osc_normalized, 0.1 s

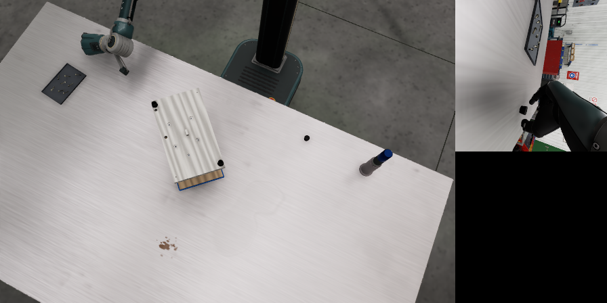R 460 -560 24, -55 -54 -64, 69 -72 0, 21, tips 15 21 124, 15 72 125, 7 43 74, -10 41 66, -21 39 60. Base. Camera 1006 275 1310, -28 -13 -95, -44 90 1

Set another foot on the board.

[0.001, -0.003, -0.019, 0.000, 0.000, 0.000, 0.57, 0.000, 0.013, 0.000, 0.000, -0.010, 0.000, 0.000, 0.000, 0.000, 0.000, 0.000, 0.000, 0.000, 0.000, 0.000, 0.000, 0.000, 0.000]
